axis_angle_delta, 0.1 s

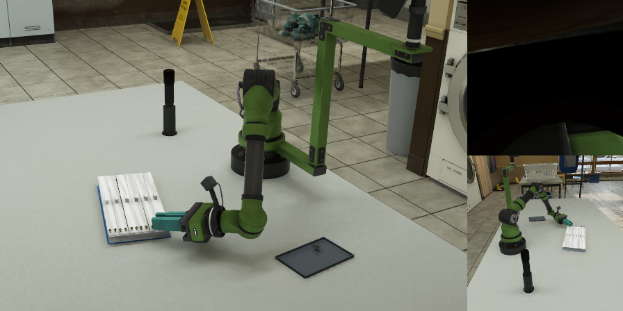R 417 235 805, 64 -74 -20, 75 66 -2, 12. Camera 950 1445 1538, -47 -79 -40, -87 50 3

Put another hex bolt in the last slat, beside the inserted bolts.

stay
